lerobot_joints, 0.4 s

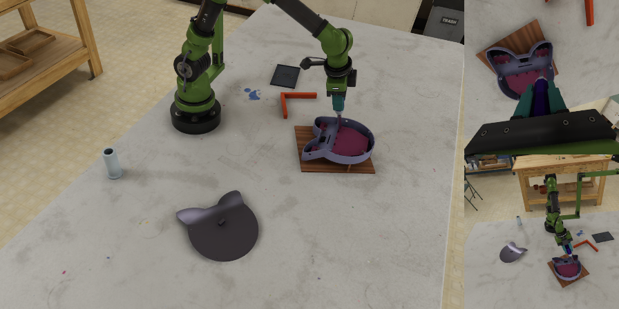R joints 2 18 4 101 2 62 -34, 440 74 174, 16 29 -94, -17 95 26, 28. Camera 542 -841 811, -31 64 -70, 90 44 1
{"j1.pos": 1.8, "j2.pos": 17.7, "j3.pos": 4.0, "j4.pos": 100.8, "j5.pos": 2.3, "j6.pos": 62.3, "j7.pos": -34.1, "grip.pos": 29}

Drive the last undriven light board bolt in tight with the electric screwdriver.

{"j1.pos": 1.3, "j2.pos": 17.8, "j3.pos": 3.8, "j4.pos": 100.6, "j5.pos": 1.2, "j6.pos": 62.5, "j7.pos": -33.3, "grip.pos": 0}
